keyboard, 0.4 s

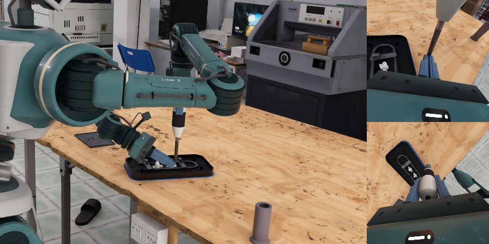R 13 360 1361, 0 100 1, -5 1 -100, 37. L -3 529 1365, 89 43 -14, -15 0 -99, 1. Base. Camera 592, 2 28 96, 100 -6 0

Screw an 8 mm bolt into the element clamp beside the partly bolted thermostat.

R> a1 e4 x37
